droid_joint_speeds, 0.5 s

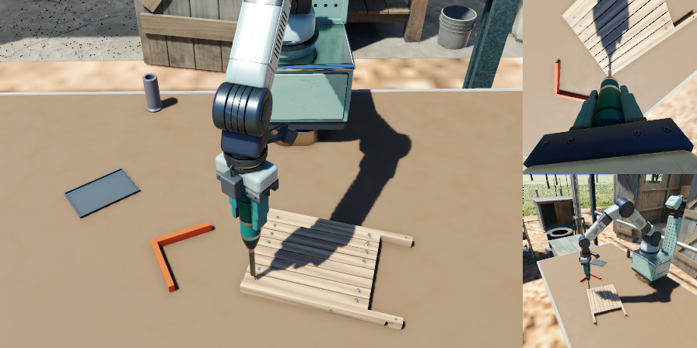R joints 0 43 -13 91 14 47 22, 528 -109 205, 0 2 -100, 66 75 2, 37. Camera 1209 -90 915, -74 0 -67, 1 100 0

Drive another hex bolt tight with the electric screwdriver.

[-0.04, 0.01, -0.02, 0.00, -0.02, -0.02, 0.04, 1.00]
